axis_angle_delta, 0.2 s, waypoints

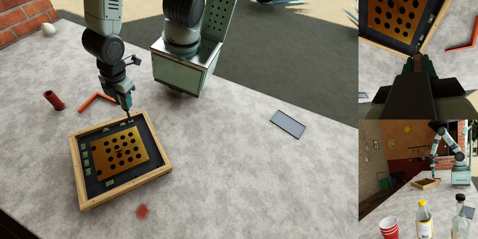R 348 -84 175, 0 0 -100, -2 -100 0, 29. Camera 604 231 644, -51 -19 -84, -44 89 6

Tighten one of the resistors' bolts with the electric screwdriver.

position: 0.0 0.0 -0.3; rotation: -0.08 -0.78 -0.63 0.3; gripper: 0.0
